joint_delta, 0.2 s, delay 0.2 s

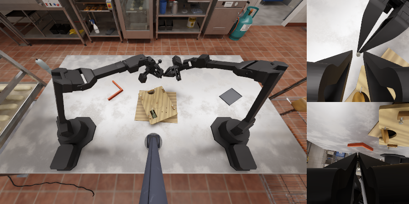R joints 31 23 97 72 51 60, 429 -77 886, -1 86 -52, -97 -14 -21, 2. L joints 55 33 65 1 45 0, 420 -53 910, 34 -51 -79, -82 -57 2, 15. Head 0 60. Camera -93 0 1412, 50 0 -87, 0 -100 0

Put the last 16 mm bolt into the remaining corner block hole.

R503502499506497497498 L500500499500500500500
